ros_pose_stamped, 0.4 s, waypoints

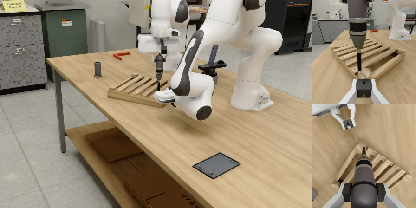R 465 181 240, 1 1 -100, 93 -37 0, 35. L 461 272 119, -9 -100 0, -100 9 0, 2. Camera 1286 1488 658, -49 -79 -38, -86 52 3
right_pose: {position: {x: 0.4647, y: 0.1811, z: 0.2398}, orientation: {x: -0.826, y: -0.563, z: -0.006, w: 0.001}}
right_gripper: {position: 0.0346}
left_pose: {position: {x: 0.4613, y: 0.2721, z: 0.1187}, orientation: {x: 0.477, y: -0.521, z: 0.478, w: 0.522}}
left_gripper: {position: 0.0015}

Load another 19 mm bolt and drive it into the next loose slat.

right_pose: {position: {x: 0.4644, y: 0.1829, z: 0.2524}, orientation: {x: -0.817, y: -0.577, z: -0.005, w: 0.001}}
right_gripper: {position: 0.0000}
left_pose: {position: {x: 0.4613, y: 0.2721, z: 0.1188}, orientation: {x: 0.477, y: -0.522, z: 0.478, w: 0.521}}
left_gripper: {position: 0.0000}
